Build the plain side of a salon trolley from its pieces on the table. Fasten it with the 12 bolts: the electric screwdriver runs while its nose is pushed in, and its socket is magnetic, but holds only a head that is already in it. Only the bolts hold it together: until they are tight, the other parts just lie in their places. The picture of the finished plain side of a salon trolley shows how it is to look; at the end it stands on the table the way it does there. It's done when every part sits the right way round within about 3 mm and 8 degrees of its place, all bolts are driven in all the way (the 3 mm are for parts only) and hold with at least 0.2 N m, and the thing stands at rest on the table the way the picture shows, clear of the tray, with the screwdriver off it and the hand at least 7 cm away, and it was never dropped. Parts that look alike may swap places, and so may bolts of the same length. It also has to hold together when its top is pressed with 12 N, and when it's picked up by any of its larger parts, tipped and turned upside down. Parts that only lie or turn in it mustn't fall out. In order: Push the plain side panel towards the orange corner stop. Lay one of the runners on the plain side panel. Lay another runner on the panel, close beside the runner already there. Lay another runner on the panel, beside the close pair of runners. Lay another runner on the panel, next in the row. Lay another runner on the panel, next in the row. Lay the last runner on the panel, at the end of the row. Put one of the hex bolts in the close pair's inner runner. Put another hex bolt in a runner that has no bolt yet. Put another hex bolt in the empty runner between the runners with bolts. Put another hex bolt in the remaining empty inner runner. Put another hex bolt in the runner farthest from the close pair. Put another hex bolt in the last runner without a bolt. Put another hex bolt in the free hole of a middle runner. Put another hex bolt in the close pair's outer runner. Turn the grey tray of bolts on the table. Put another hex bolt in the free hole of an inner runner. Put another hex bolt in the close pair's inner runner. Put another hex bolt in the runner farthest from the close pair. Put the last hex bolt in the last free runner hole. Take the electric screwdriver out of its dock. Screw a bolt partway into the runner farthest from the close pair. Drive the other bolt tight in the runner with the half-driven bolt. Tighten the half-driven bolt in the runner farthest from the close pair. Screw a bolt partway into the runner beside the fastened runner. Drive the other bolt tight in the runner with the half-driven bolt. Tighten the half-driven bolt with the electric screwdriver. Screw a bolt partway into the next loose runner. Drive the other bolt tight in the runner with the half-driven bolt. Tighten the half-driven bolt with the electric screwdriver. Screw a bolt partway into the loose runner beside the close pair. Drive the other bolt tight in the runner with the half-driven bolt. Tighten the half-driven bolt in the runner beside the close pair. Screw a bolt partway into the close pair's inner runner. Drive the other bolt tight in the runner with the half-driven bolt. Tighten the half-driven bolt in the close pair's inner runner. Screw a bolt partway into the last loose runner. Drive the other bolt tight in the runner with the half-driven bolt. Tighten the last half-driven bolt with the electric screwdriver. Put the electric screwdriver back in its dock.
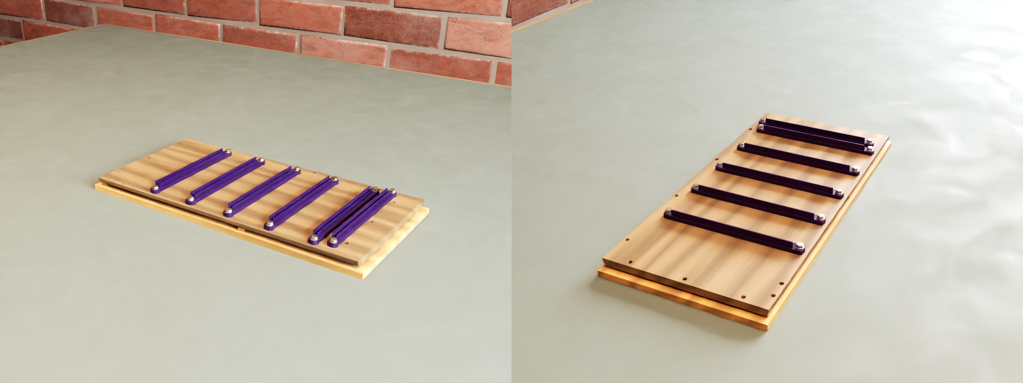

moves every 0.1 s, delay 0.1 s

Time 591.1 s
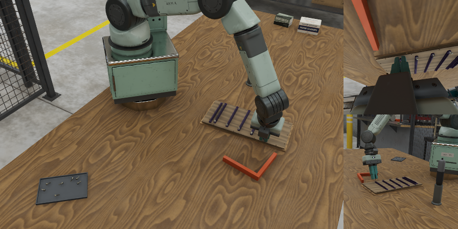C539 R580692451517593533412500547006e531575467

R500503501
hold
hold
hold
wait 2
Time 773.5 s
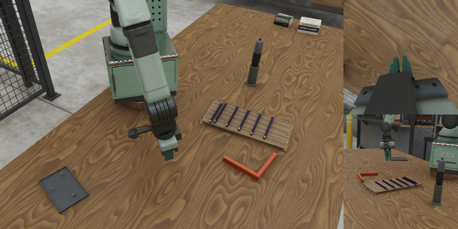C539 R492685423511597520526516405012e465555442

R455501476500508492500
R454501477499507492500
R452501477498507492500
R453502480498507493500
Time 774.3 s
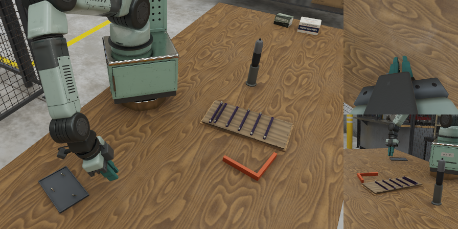C539 R449686403537592510507508401012e417568447

R452503486496506497500
R457504489496504499500
R467505491496503500500
R478505495
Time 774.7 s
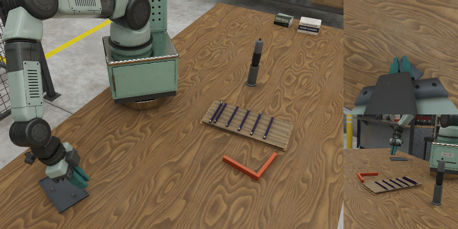C539 R432687398541591503500503400012e409573451

R490504498498500500500
R497502499499500501500
hold
hold
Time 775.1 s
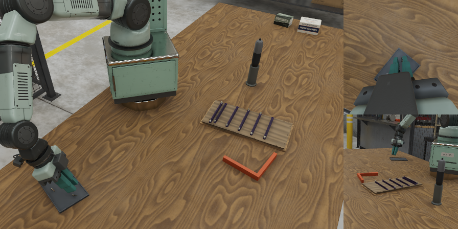C539 R426689397540591500499500400012e406575452

hold
R500500500e485508509
hold
hold
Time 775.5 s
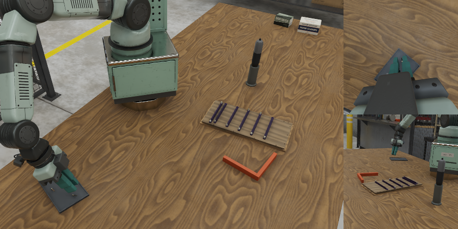C539 R425689397540592500499501400012e402577455

hold
hold
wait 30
R500500500500500498500
R500500500500500496500
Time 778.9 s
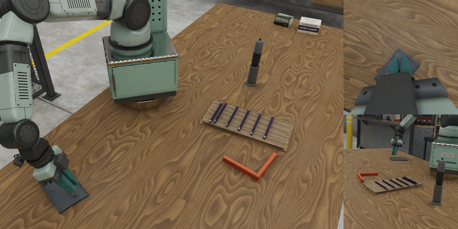C539 R426689397540591500499500400012e402578455

R500501500500501492500
R500502500500501488500
R500503500499501485500
R500503500499501483500
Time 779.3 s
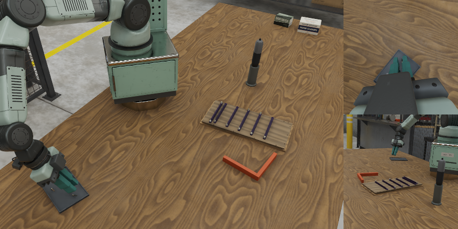C539 R425689397550586500498501400012e397583457

R500504500499501482500
R500505500500502482500
R500507500500502483500
R499510500499501485500
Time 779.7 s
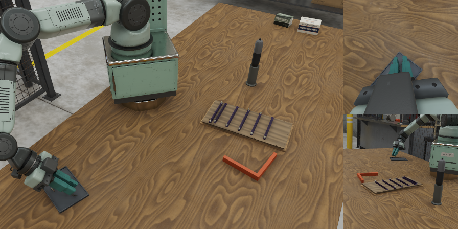C539 R426691397570571498496500400012e390598461

R499511500499501490500
R500510500500500495500
R501508500
R501503499500500500488
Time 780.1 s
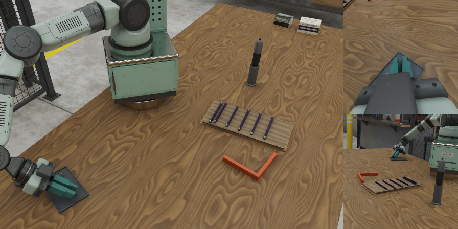C539 R425695397581559496495500400012e390611462

hold
R500500500
hold
hold
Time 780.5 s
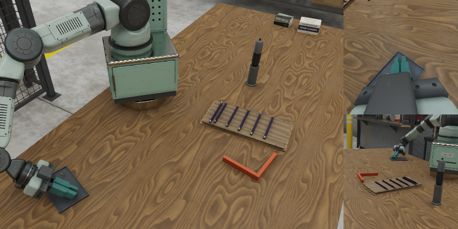C539 R425696397581559496495500400006e390611462

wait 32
R500496500
R502491500
R511488500499500504500
R523489502497499508500
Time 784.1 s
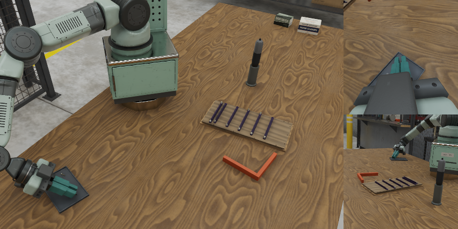C539 R426694397581559496495500400006e389609463

R535490504494499513500
R544492507493498515500
R547493509493497516500
R549494510493497516500
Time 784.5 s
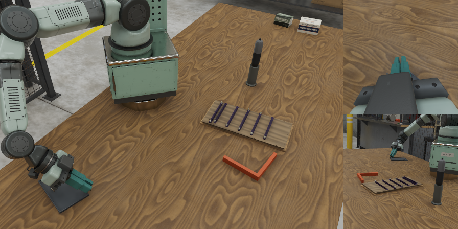C539 R440690398570571493497492400006e390593462

R548495512493497516500
R548496514493497516500
R547496516494496516500
R546497517494496515500
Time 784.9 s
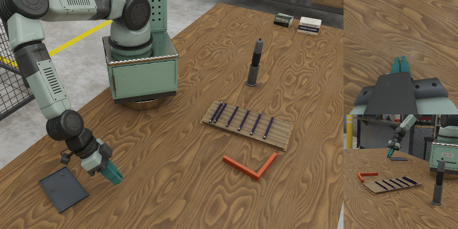C539 R463688404549586487506481402006e411569451

R545498518495496515500
R546498521495496516500
R545498523495496516500
R544498524495496515500
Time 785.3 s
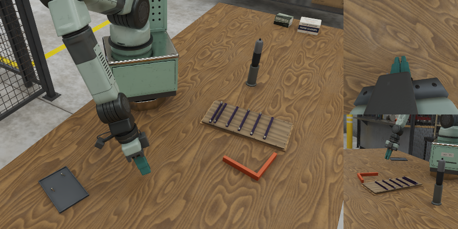C539 R481687411531593483516477404006e438558444

R543498525496495515500
R543498527496495515500
R542499529496495515500
R541500532497495515500
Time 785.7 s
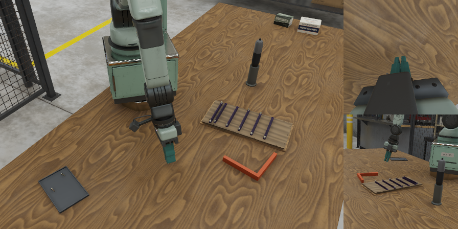C539 R499686422512597478527475407006e482549449

R540500534497494515500
R539500535498494515500
R539500538498494515500
R538500539498494514500
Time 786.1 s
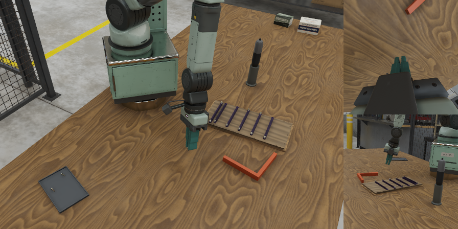C539 R516686435493596474539479410006e521551474

R535501539499494513500
R533501541499493512500
R532501544500493511500
R530502544500493509500
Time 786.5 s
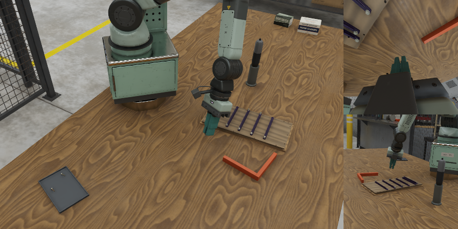C539 R533686455475592470552487416006e543562517

R528502545501493506500
R526502546502492504500
R525503549503492503500
R523504549503492502500
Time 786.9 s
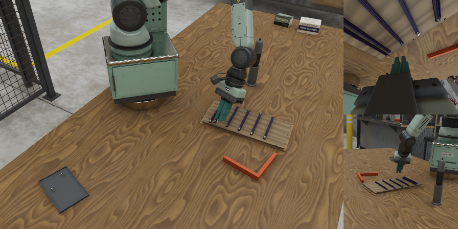C539 R543686471471591469560492421006e544566532

R520504549503492502500
R518505550503492503500
R515506546503494503500
R512507541502495502500
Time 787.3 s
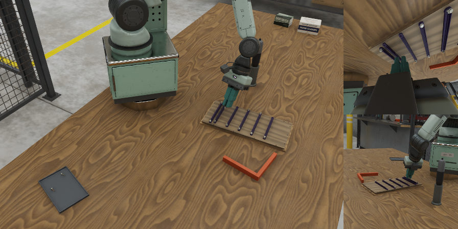C539 R553688495471591469571499429006e540568549

R509508531501496501500
R505507518
R502505508
hold
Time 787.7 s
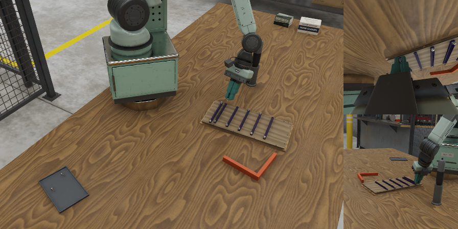C539 R557691506471590469574500432006e539570554

hold
hold
Re507482460
hold
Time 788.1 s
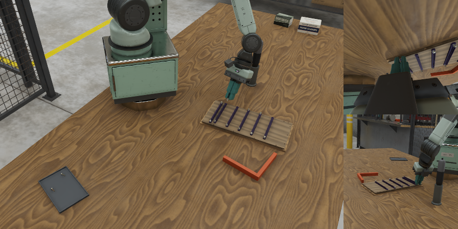C539 R557692507471591469574500432006e539570554

hold
hold
hold
hold
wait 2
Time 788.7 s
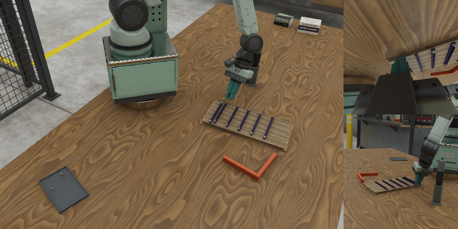C539 R557692507471591469574500432006e541566544

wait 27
R498501498
R496502496
R496503496
R497503497
R498503498
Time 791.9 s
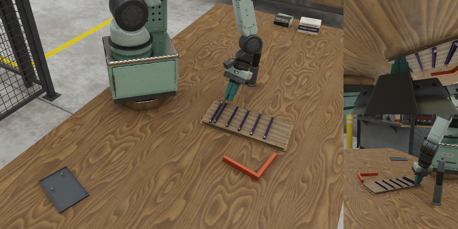C539 R556692506471591469574500432006e541566543

hold
hold
hold
Re501497492
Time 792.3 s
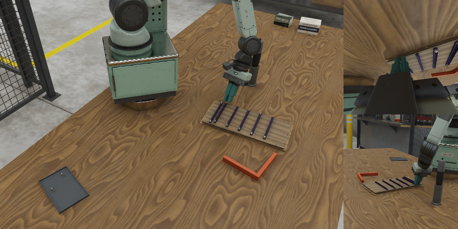C539 R555693505471591469574500432006e542567543

hold
hold
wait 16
R500502500
R500503500
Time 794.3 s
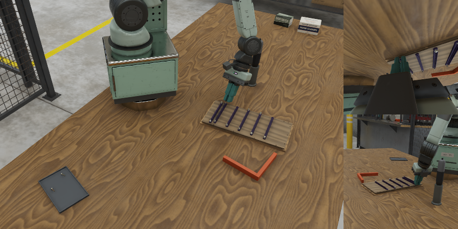C539 R555693505471591469574500432006e542566541

R500503500
R500502500
R500502500
R500502500
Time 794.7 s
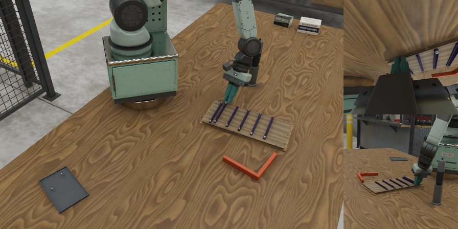C539 R555694505471591469574500432006e542567541

R500502500
hold
R500501500
hold
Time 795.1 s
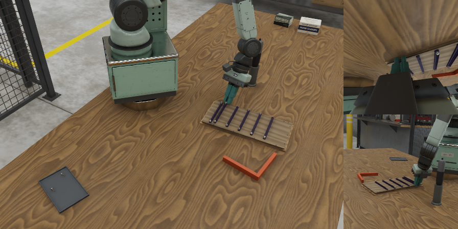C539 R555695505471591469574500432006e543568541

hold
hold
hold
hold
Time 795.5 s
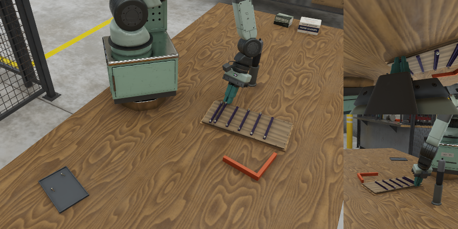C539 R555695505471590469574500432006e543568541

hold
hold
Re503495478
hold
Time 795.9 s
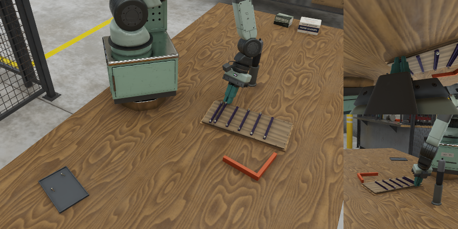C539 R555695505471590469574500432006e543568541

hold
R500501500
hold
R499500500
